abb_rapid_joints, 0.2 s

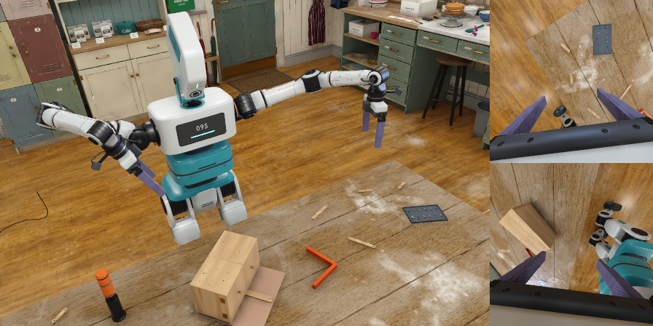R joints 9 122 9 119 -30 74 -66, 333 -250 1109, 8 47 -88, -100 0 -9, 128. L joints 133 71 -122 56 -84 105 51, 416 633 1048, 1 0 -100, 93 -37 1, 128. Torso joints 330. Base. Camera 1438 -400 1854, -77 34 -55, 45 89 -8
T_ROB_R: MoveAbsJ [9.2,121.9,9.4,118.6,-30.2,73.5,-65.7], vmax, fine, tool0;
T_ROB_R: g_MoveTo 128.0;
T_ROB_L: MoveAbsJ [132.8,70.7,-121.8,56.2,-83.9,104.6,51.1], vmax, fine, tool0;
T_ROB_L: g_MoveTo 128.0;
Set_torso [330.2];
Set_base [0.0,0.0,0.0];

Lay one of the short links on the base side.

T_ROB_R: MoveAbsJ [15.4,117.4,0.8,117.5,-27.6,72.2,-50.2], vmax, fine, tool0;
T_ROB_L: MoveAbsJ [132.8,70.7,-121.8,56.3,-83.9,104.6,51.1], vmax, fine, tool0;
